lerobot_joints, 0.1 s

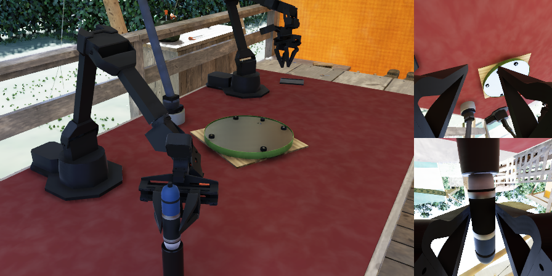R joints -1 19 116 -107 65 -43, 521 -656 157, 47 -88 -11, 88 47 0, 31. L joints 17 -25 124 17 70 64, 296 336 190, 12 -33 -94, 76 -58 30, 44. Camera 879 -1085 589, -50 75 -43, 83 55 0
{"right_j1.pos": -1.1, "right_j2.pos": 18.9, "right_j3.pos": 116.2, "right_j4.pos": -106.9, "right_j5.pos": 65.0, "right_j6.pos": -42.8, "right_grip.pos": 47, "left_j1.pos": 17.5, "left_j2.pos": -25.5, "left_j3.pos": 123.8, "left_j4.pos": 17.5, "left_j5.pos": 69.7, "left_j6.pos": 63.8, "left_grip.pos": 67}

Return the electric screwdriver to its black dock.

{"right_j1.pos": -1.1, "right_j2.pos": 19.0, "right_j3.pos": 116.2, "right_j4.pos": -107.0, "right_j5.pos": 65.1, "right_j6.pos": -42.8, "right_grip.pos": 40, "left_j1.pos": 17.5, "left_j2.pos": -25.5, "left_j3.pos": 123.8, "left_j4.pos": 17.5, "left_j5.pos": 69.7, "left_j6.pos": 63.8, "left_grip.pos": 67}
